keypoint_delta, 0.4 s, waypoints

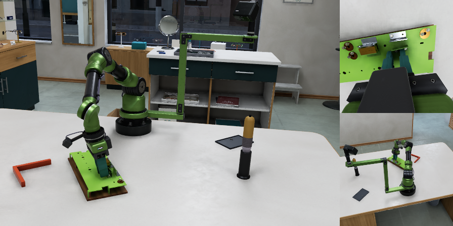R -204 569 1101, 17 98 8, 44 0 -90, 19. Camera 612, 1 31 95, 100 -4 0

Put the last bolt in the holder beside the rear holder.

R517499508464505489468505481
